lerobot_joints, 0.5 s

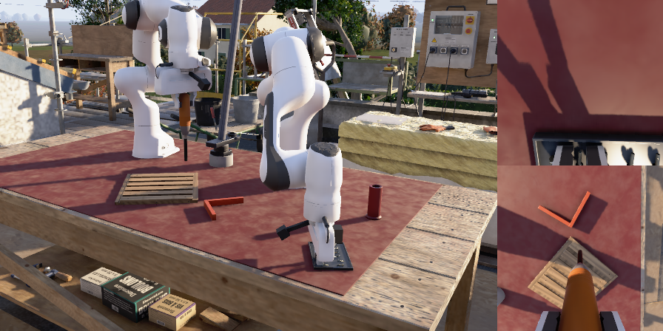R joints 57 23 -3 87 1 70 -26, 450 191 1095, 0 0 -100, 98 -18 0, 35. L joints -19 45 -16 105 21 33 -105, 579 727 775, 1 0 -100, -83 -55 -1, 11. Camera 1625 1195 1341, -80 -52 -28, -55 84 1
{"right_j1.pos": 57.2, "right_j2.pos": 22.6, "right_j3.pos": -2.9, "right_j4.pos": 87.1, "right_j5.pos": 1.0, "right_j6.pos": 70.2, "right_j7.pos": -25.7, "right_grip.pos": 43, "left_j1.pos": -19.5, "left_j2.pos": 44.9, "left_j3.pos": -15.8, "left_j4.pos": 104.8, "left_j5.pos": 21.0, "left_j6.pos": 33.0, "left_j7.pos": -105.2, "left_grip.pos": 13}

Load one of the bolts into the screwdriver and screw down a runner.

{"right_j1.pos": 57.2, "right_j2.pos": 22.5, "right_j3.pos": -2.9, "right_j4.pos": 87.0, "right_j5.pos": 1.0, "right_j6.pos": 70.4, "right_j7.pos": -25.7, "right_grip.pos": 31, "left_j1.pos": -19.4, "left_j2.pos": 45.0, "left_j3.pos": -15.8, "left_j4.pos": 104.7, "left_j5.pos": 21.0, "left_j6.pos": 33.1, "left_j7.pos": -105.1, "left_grip.pos": 0}
